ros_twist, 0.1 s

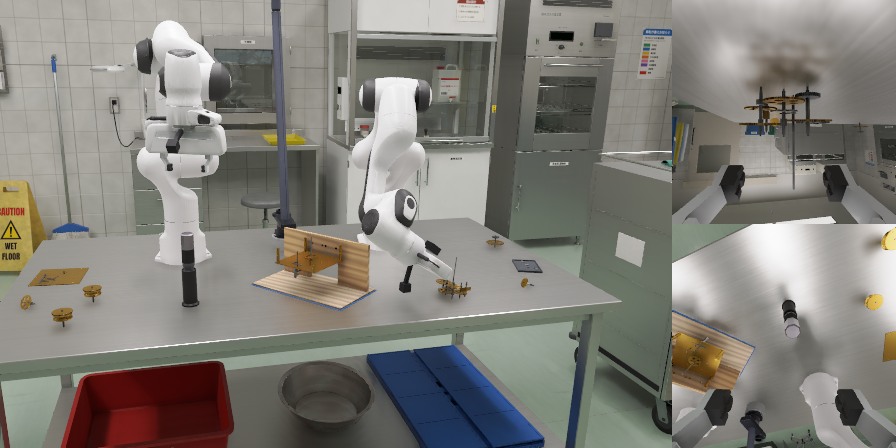R 499 -341 391, -1 -1 -100, -34 -94 1, 80. L 569 341 83, -14 79 -60, -99 -17 0, 61. Camera 2079 -364 663, -93 25 -26, 25 97 2

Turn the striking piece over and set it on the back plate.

right_twist: {linear: {x: 0.000, y: 0.001, z: 0.000}, angular: {x: 0.00, y: 0.00, z: 0.00}}
right_gripper: {position: 0.080}
left_twist: {linear: {x: -0.003, y: 0.023, z: -0.010}, angular: {x: 0.00, y: 0.00, z: 0.00}}
left_gripper: {position: 0.061}
